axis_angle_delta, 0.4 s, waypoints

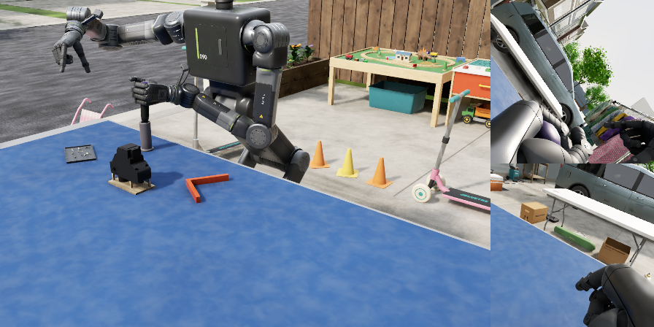R 477 -248 1054, 9 41 -91, 95 25 21, 71, tips 15 -12 123, 16 106 124, 6 43 74, -10 40 66, -21 39 59. L 339 -155 995, 56 -81 18, -81 -58 -12, 0, tips 37 -64 103, 19 -34 73, 6 -33 71, -9 -31 68, -23 -32 63. Base. Camera 1397 1328 1423, -69 -62 -38, -66 75 0

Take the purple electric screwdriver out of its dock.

right position: 0.0 0.0 0.0; rotation: 0.29 0.95 0.08 0.1; gripper: 7.2; thumb: 0.0 0.0 0.0; index: 0.0 0.0 0.0; middle: 0.0 0.0 0.0; ring: 0.0 0.0 0.0; little: 0.0 0.0 -0.1
left position: 0.7 -0.3 3.3; rotation: 0.93 0.34 0.12 2.3; thumb: -0.2 -0.2 0.0; index: 0.1 -1.3 -1.6; middle: 0.0 -1.0 -1.2; ring: -0.1 -1.0 -1.5; little: 0.2 -0.9 -1.8
base: 0.0 0.0 0.0
